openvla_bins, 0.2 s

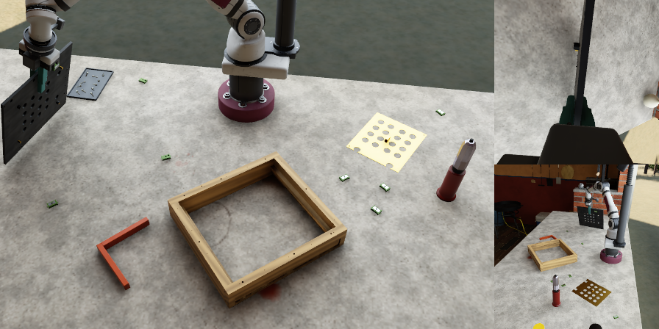R -525 -198 1228, -36 53 77, -87 -50 -6, 6. Camera 966, 0 -68 -73

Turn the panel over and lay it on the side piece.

134 120 113 127 132 125 0
